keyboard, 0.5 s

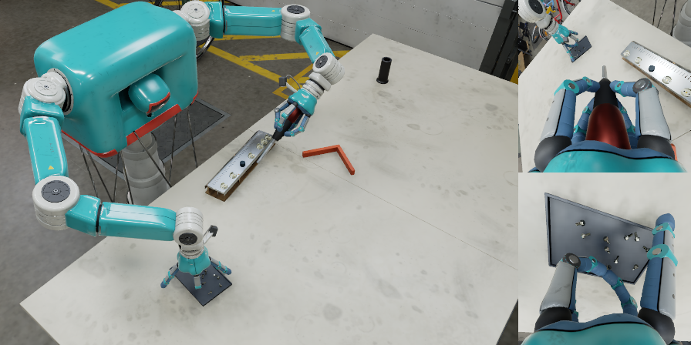R -159 1071 700, 0 100 0, 24 0 -97, 0, tips 0 -6 109, 84 0 118, 0 6 109, -84 0 118. L 69 868 1061, -60 63 -49, -72 -15 68, 22, tips 0 19 121, 18 0 120, 0 -17 120, -18 0 121. Base. Camera 1091, 0 70 71, 100 0 0

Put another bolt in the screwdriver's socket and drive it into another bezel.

R> r4 w1 index -6 0 2 ring 4 0 3 L> x15 ring 0 1 -1
